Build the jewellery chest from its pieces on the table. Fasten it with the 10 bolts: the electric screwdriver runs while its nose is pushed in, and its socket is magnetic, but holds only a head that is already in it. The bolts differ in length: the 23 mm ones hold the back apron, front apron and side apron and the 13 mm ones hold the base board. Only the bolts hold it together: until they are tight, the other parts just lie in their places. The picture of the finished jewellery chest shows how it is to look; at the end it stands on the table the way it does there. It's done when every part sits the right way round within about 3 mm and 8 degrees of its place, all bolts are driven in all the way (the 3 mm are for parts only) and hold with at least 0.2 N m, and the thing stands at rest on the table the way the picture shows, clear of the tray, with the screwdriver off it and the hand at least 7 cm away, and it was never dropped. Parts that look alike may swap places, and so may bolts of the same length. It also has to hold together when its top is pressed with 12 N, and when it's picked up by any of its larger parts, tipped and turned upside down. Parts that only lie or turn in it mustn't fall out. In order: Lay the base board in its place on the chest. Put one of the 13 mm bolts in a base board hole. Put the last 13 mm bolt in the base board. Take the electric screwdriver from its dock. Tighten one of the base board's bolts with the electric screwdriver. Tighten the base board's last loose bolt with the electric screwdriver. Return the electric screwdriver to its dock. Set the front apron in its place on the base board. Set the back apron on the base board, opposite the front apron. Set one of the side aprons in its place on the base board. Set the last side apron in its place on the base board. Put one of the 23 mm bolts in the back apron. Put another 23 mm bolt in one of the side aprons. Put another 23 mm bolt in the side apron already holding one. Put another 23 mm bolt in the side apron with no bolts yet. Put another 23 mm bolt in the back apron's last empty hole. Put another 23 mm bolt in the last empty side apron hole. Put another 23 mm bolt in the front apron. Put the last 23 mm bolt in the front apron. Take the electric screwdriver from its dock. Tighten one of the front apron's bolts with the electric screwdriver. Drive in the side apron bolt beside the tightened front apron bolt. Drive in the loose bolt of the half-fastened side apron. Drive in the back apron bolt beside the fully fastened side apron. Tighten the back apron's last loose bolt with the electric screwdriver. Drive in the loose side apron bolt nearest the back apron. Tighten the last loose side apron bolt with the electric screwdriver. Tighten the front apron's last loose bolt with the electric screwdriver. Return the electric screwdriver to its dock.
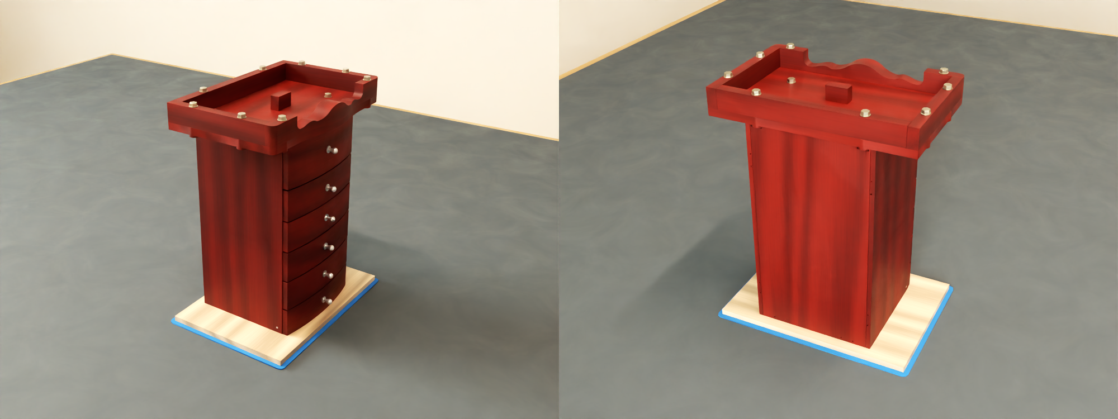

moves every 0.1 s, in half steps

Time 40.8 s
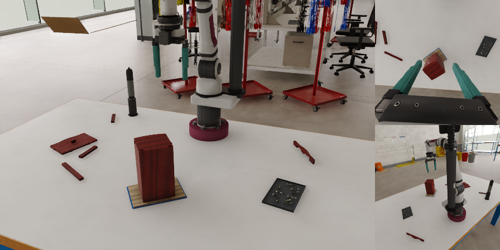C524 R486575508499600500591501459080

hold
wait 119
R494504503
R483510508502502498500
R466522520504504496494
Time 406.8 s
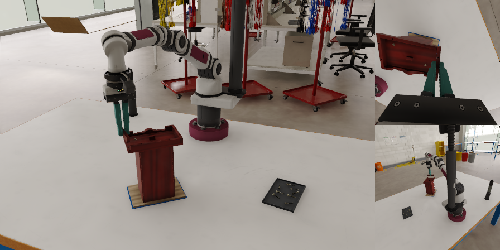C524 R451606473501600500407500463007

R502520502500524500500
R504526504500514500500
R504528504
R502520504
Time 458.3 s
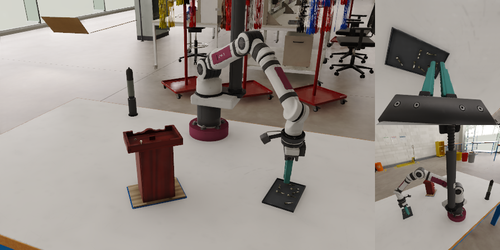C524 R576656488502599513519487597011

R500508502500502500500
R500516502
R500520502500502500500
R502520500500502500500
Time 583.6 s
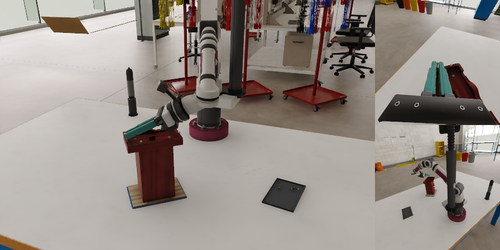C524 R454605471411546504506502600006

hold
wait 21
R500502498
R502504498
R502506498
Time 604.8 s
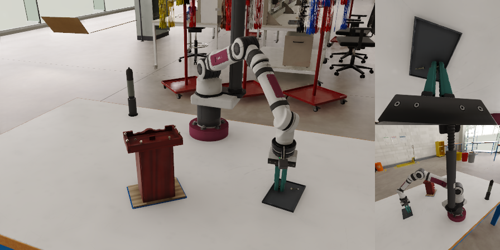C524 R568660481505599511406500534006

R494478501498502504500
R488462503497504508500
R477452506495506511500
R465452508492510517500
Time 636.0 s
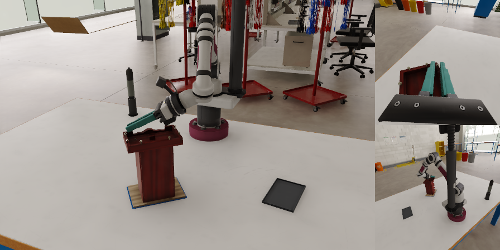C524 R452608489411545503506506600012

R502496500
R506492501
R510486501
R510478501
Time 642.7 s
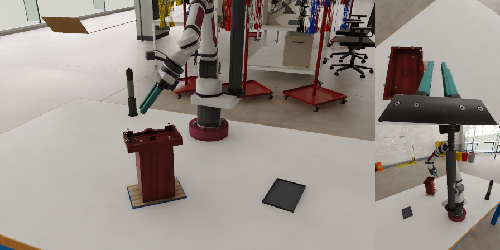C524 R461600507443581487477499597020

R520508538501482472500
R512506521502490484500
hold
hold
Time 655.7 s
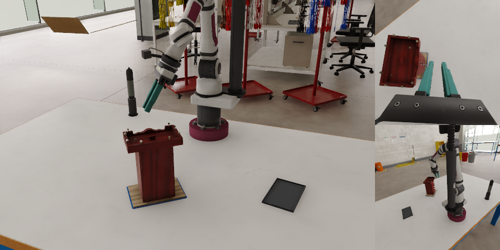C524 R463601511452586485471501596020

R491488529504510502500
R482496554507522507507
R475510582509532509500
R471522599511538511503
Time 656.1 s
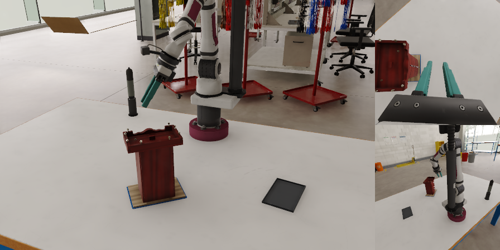C524 R460600521448585494484497599027

R468532609513540513500
R467534611515542514504
R469534613515542514500
R469532615514542516504
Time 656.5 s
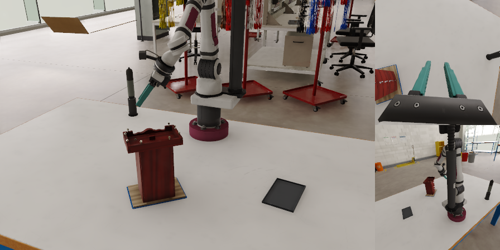C524 R454607543442580516512489599034

R469532613514542516500
R469534611514542516503
R471534614514542516500
R475532614512542517504
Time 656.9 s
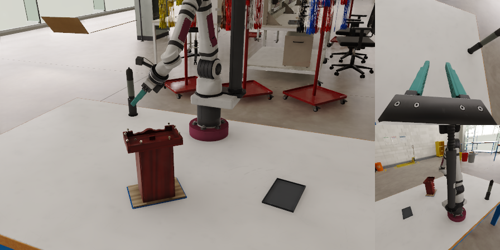C524 R447614566442571540541483590041

R477530614512540517500
R477530612512540517503
R477530612512540517500
R478530610512538517504
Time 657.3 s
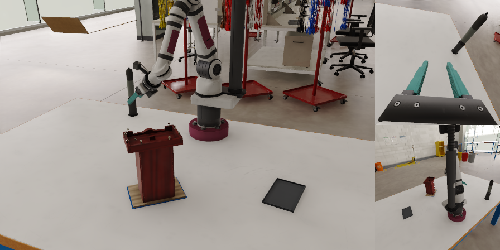C524 R442620589449561560566483573048

R478532610512538517500
R480530610512536519504
R480530610510536519500
R480528608510534521503
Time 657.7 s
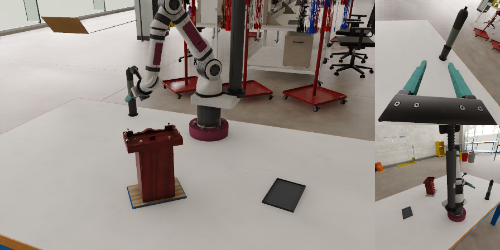C524 R438627611460551576584488552056

R480528604510532521500
R483528601508530521500
R487524581506524517500
R490518557505516513500
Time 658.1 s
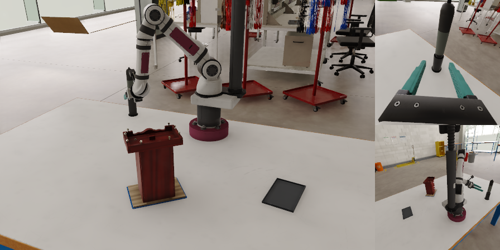C524 R434632631471543586594498533059

R494510532503510508500
R497504512502504504504
hold
hold
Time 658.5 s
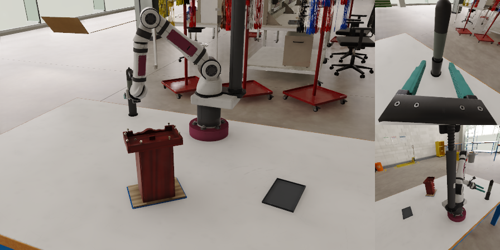C524 R433634635474541588596501528059

hold
R500500500500500500497
hold
hold
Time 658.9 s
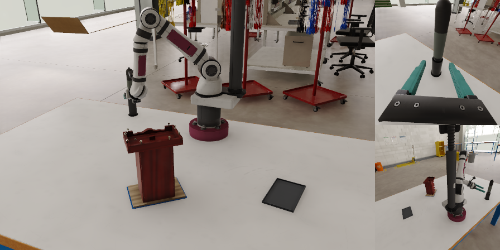C524 R433634635473540587596501529060

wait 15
R500500504
R497500510
R494500521
R490500537
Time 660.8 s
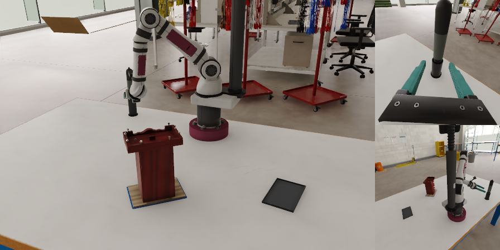C524 R432634637473541587596501529060

R486500551
R486500557
R486500553
R487500547
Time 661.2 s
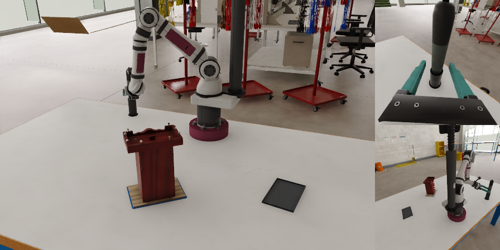C524 R429634648474541587596501528060

R490498535
R494498521
R495498509
hold
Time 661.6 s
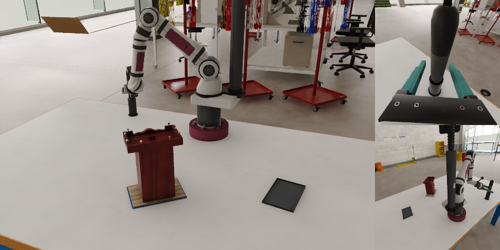C524 R428633653474541587596501529060

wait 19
R500500500500500500460
R500500500500500500460
R500500500500500500460
hold
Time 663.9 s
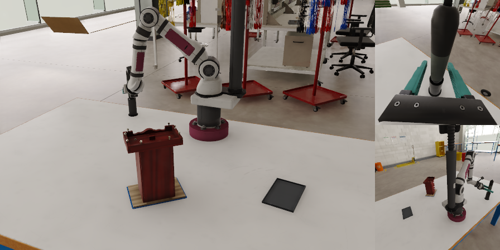C524 R428633653473540588596501529046

R500500500500500500460
R500500500500500500468
hold
hold
R500494500
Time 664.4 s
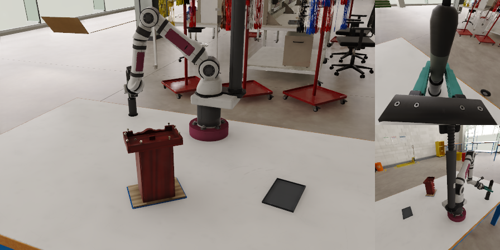C524 R428633653474540588596501529032

R500482500
R500458500
R500432500
R500414498
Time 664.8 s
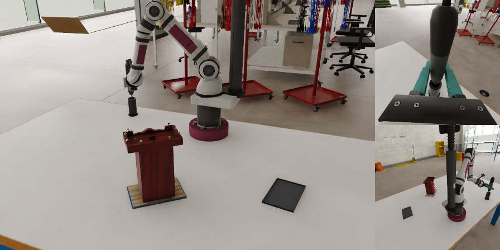C524 R428626653473541587596501529032

R500408496502502502500
R508418483500512504500
R521436458497524508500
R534458431495536511500
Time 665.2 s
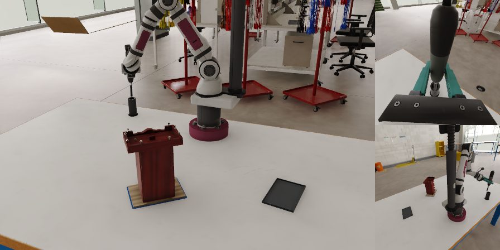C524 R431608647481541589598505518032

R546476413492546513500
R551484401488552515500
R552488395484556514500
R552490391484556514500
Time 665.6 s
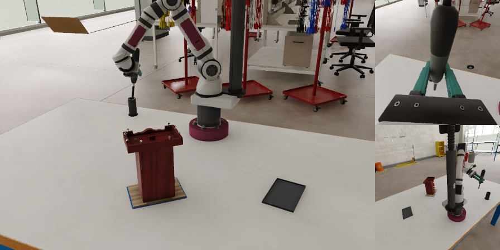C524 R440605629505547588598515487032

R555488389483558512500
R555486389483558512500
R553486387483558510500
R551486385483558510500
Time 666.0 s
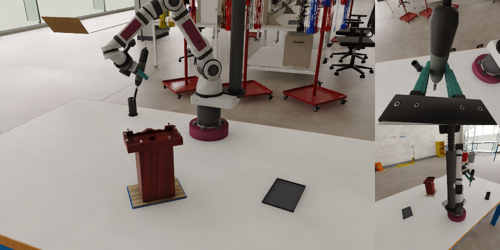C524 R452602603535560572581519444032

R549484385483558508500
R547482387483558506500
R545482386483558504500
R545480384484558502500
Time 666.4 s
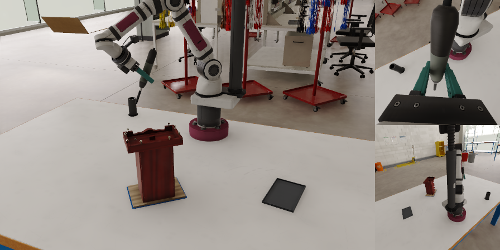C524 R461598580555570546552515416032

R545476382484560500500
R543474382484558496500
R541474382485558492500
R539472384485556490500
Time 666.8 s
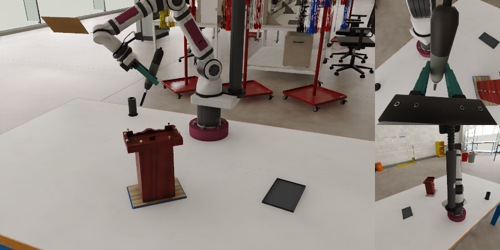C524 R470593556568572514515505401032

R537468383487556489500
R535466381488554485500
R533464383488552483500
R531464385490550481500
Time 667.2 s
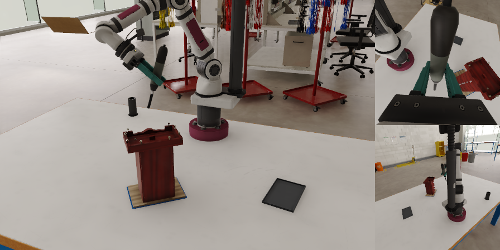C524 R477586533575564483480497402032

R531462387490548479500
R528462390490546479500
R526460392490546479500
R523462398492542479500
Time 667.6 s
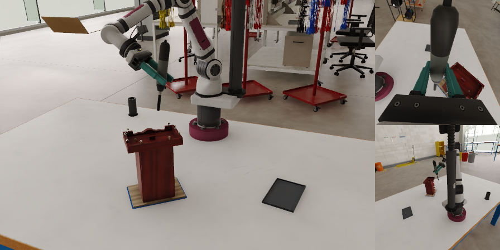C524 R483579511574552457451497413032

R521464406492538481500
R517472421494532483500
R513482437496528485500
R509500455497520488500
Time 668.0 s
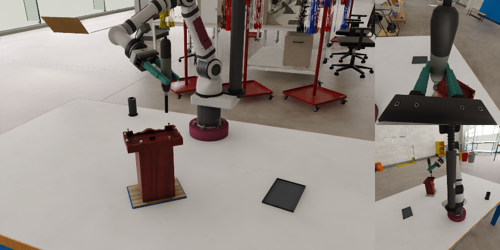C524 R486574495568543441434500424032

R505520472497512494500
R501530488498506496500
R500526496
R500516500
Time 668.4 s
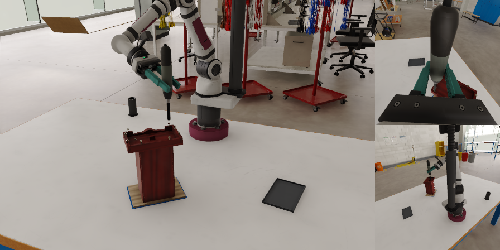C524 R487579493567540438432501427032

R500508500
hold
hold
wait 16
R500502500
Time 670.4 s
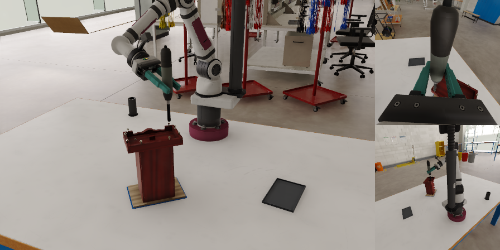C524 R487580493567540438432501427032

R500506500
R500510500
R500510500
R500510500
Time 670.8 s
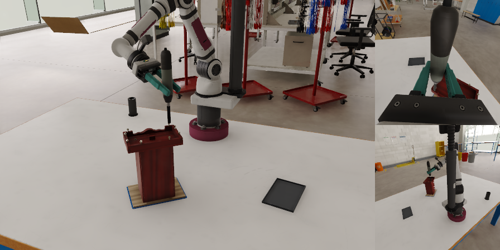C524 R487581493567540438432501427032

R500514500
hold
R500508502
R502508502502500500500
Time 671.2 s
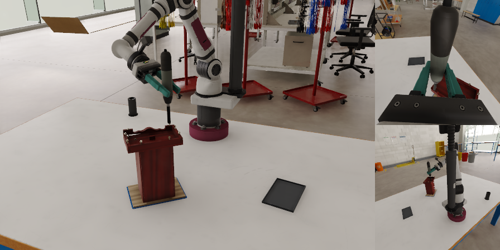C524 R487582493567540438432501427032

R500508500
R500510500
hold
hold
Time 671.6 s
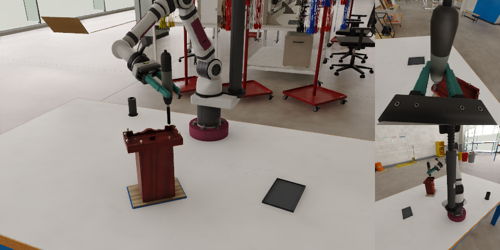C524 R487583493567540438431501427032

R502508500
hold
R500508500
R500508502
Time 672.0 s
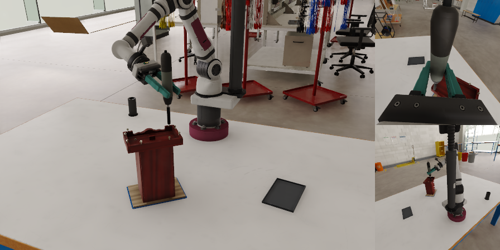C524 R487583493567540438432501427032

hold
R502510500
hold
hold
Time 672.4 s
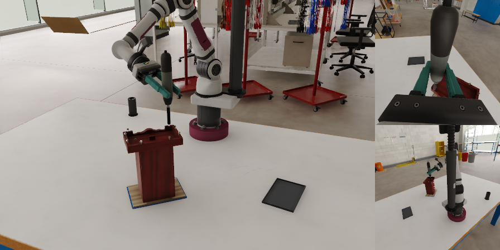C524 R487583493567540438431501427032

hold
hold
hold
R500510500
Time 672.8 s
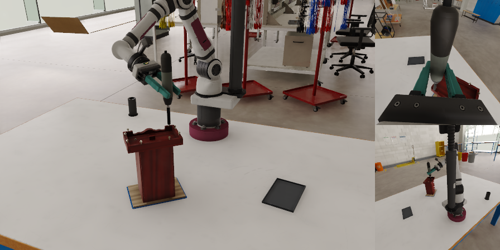C524 R487583493567541438431501427032

hold
hold
hold
hold
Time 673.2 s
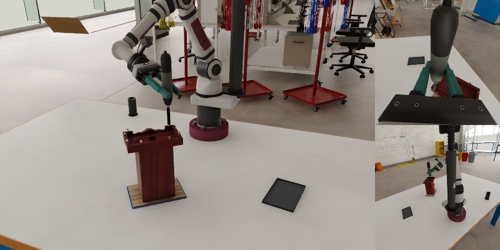C524 R487583493567540438431501427032

hold
hold
R502510502
hold
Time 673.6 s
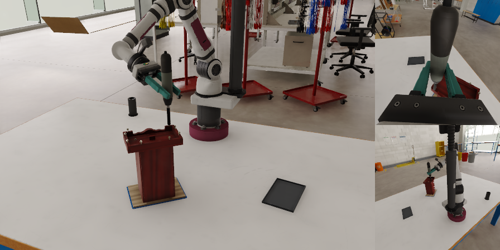C524 R487584493567540437431501427032

hold
hold
hold
R500510500
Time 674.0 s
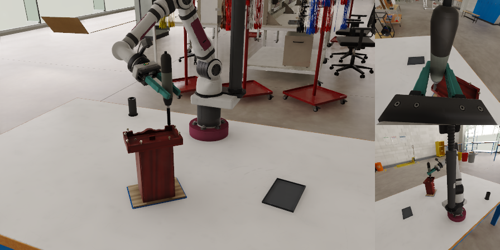C524 R487584493567540437431501427032

hold
R502510500
hold
hold
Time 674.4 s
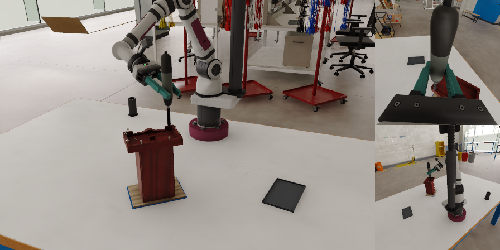C524 R487584493567540438431501427032

hold
R500510500
hold
hold
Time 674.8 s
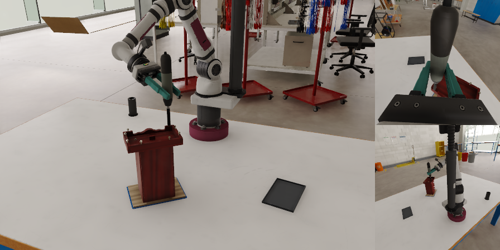C524 R487584493567540438431501427032

hold
hold
hold
R502510502
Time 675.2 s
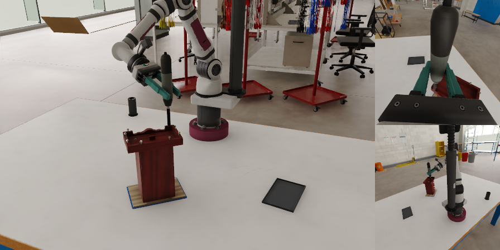C524 R487584493567540438431501427032

hold
hold
R500510500
hold
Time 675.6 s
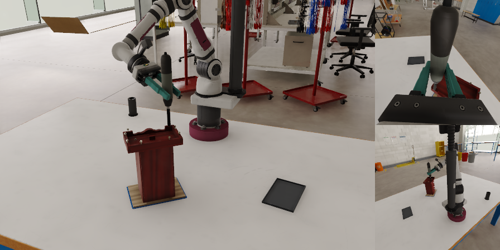C524 R487584493567540438431501427032

R502510500
hold
hold
hold
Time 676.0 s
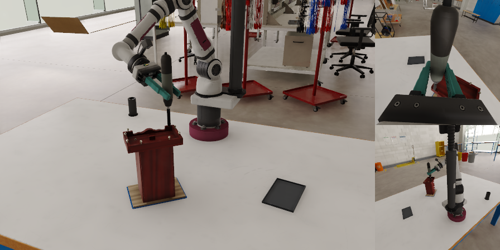C524 R487584493567540438431501427032

hold
hold
hold
hold
